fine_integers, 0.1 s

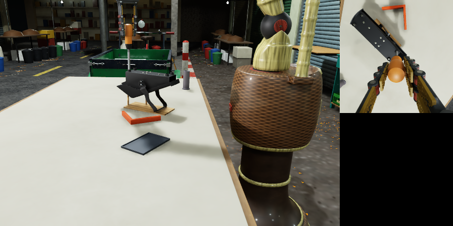R 681 11 353, 0 0 -100, 91 41 0, 36. Base. Camera 457 1288 400, 3 -95 -31, -100 -3 1
68142,1080,35326,17031,26357,14,3605,0,0,0

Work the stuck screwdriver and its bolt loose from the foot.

68088,1091,35545,17073,26417,-112,2042,-2,-14,-1
